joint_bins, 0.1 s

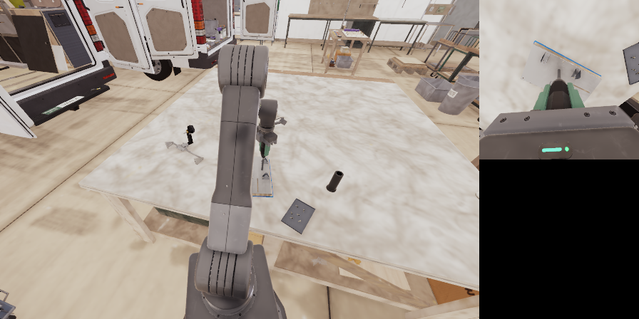R joints 16 45 76 0 60 -128, 573 -220 158, 0 0 -100, -93 -37 1, 32. Torso joints 449. Base. Camera -85 -12 736, 72 -10 -68, -13 -99 0

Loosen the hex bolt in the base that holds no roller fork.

128 128 128 128 128 128 0 128 128 128 128
